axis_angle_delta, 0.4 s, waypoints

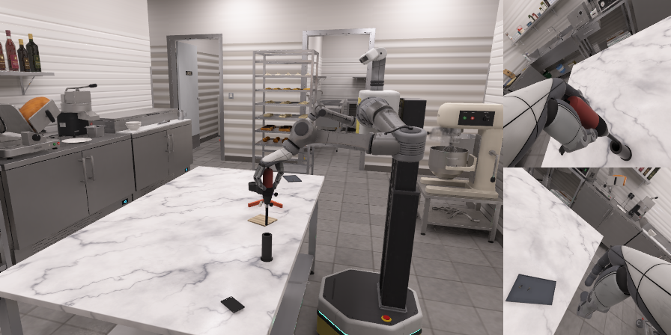R 486 -541 1030, 0 0 -100, 100 6 0, 3, tips 17 37 122, 19 65 123, 7 47 80, -11 43 72. L 426 655 1049, 6 -1 -100, -92 -39 -5, 28, tips 16 -32 133, 25 -77 135, 7 -75 135, -11 -72 131. Base. Camera 144 1842 1424, 27 -93 -24, -96 -28 0

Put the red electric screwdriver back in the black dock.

right position: 0.0 0.0 0.0; gripper: 0.3; thumb: 0.0 -0.1 -0.1; index: 0.0 0.0 0.0; middle: 0.0 0.0 0.0; ring: 0.0 0.0 0.0
left position: -0.3 1.7 -0.9; rotation: 0.03 0.05 1.00 7.0; gripper: 1.3; thumb: 0.4 -3.8 -1.8; index: -0.3 3.0 -1.1; middle: 0.0 1.1 -0.4
base: 0.0 0.0 0.0
